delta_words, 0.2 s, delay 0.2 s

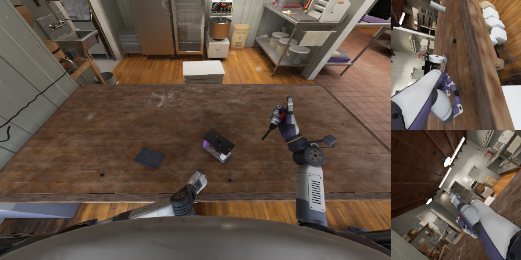R 293 366 388, -87 -21 44, 47 -16 87, 0, tips 68 94 80, 22 40 75, 5 33 61, -12 30 58, -27 40 69. L -2 694 214, -26 83 50, -86 3 -51, 5, tips 17 -33 106, 18 -61 107, 7 -44 67, -10 -41 60, -21 -40 54. Base. Head 0 52. Camera 699, 0 79 61, 100 0 0

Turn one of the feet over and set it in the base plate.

R right 0 tipaway 0t497502500i500500497m500502497r500501497l500501499 L right 3 down 1 near 4 tipnear 22 tipright 13 close 2t500498499i500502499m500500502r500500501l500500501 B500500500 E500500
